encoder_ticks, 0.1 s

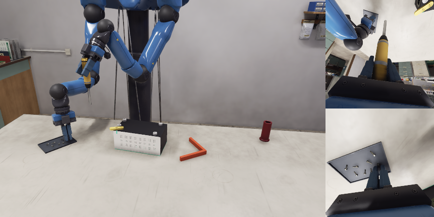R joints 4 15 86 9 -93 -45, 559 -214 23, 16 14 -98, -67 74 0, 8. L joints -36 31 116 -1 -108 1, 539 -113 342, 51 -36 -78, 57 82 0, 34. Torso joints 657. Base. Camera 1505 341 609, -91 -10 -39, -11 99 1
2093,2214,3027,2148,993,1538,8,1639,2402,3369,2037,818,2056,34,657,0,0,2048

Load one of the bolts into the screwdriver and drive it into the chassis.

2093,2213,3021,2149,1001,1537,9,1639,2403,3370,2037,817,2056,24,657,0,0,2048
